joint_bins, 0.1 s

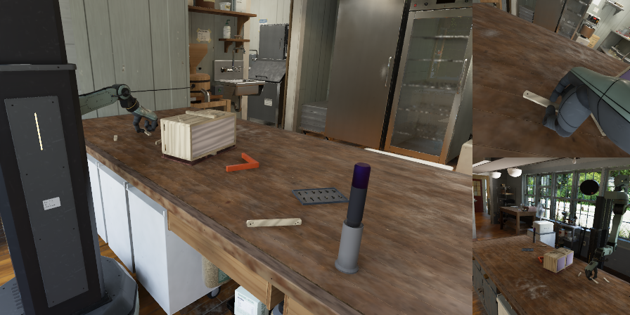R joints 76 4 97 -4 -62 30, 232 -530 20, 25 -5 -97, -19 -98 0, 3, tips 23 39 128, 24 69 131, 8 54 75, -13 52 68. Torso joints 659. Base. Camera -1219 165 425, 70 -63 -32, -66 -75 2

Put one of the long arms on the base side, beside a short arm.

131 127 134 130 122 129 0 128 128 128 128 128 128 128 128 128 128 128 128 128 128 128 128
